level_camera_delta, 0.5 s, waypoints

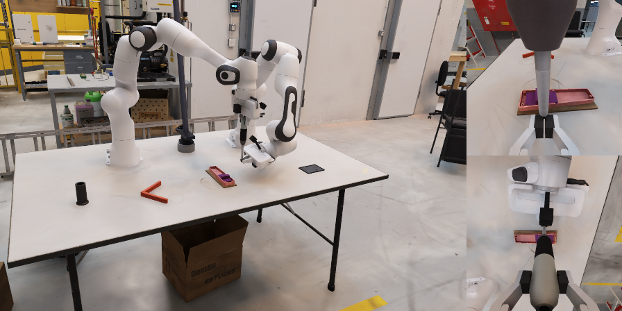R 74 455 1575, 0 100 0, 47 0 -88, 30. L 83 651 1580, -89 23 -39, -40 0 92, 2. Camera 746, 2 37 93, 100 -5 0

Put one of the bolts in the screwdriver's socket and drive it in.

R500508500500500499490 L500499500500500499498
